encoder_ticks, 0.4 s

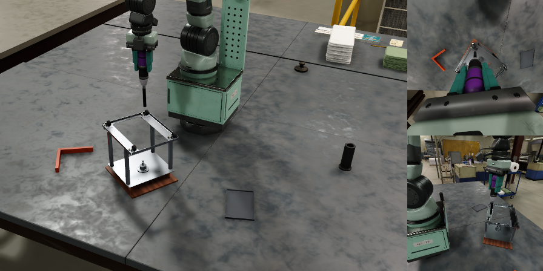R joints 12 3 2 119 0 59 -23, 342 -90 379, -2 1 -100, -22 97 1, 33. Camera 1627 648 1026, -79 -31 -53, -39 92 4
2180,2081,2065,3404,2050,2715,1784,33

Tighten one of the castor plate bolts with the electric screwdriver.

2194,2077,2051,3422,2048,2691,1769,0
